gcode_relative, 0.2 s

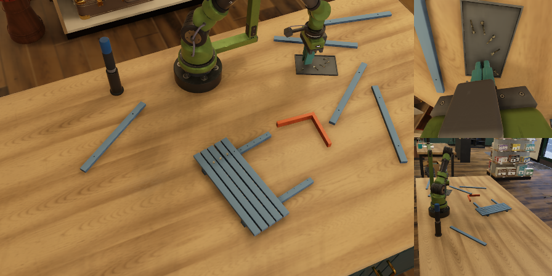R 102 380 25, 0 0 -100, 99 -17 0, 6. Camera 1026 -385 1171, -53 22 -82, 38 92 -1

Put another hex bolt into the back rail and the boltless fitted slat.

G91 G1 X4.7 Y-4.6 Z22.4 A0.0 B0.0 C1.4 S6.8
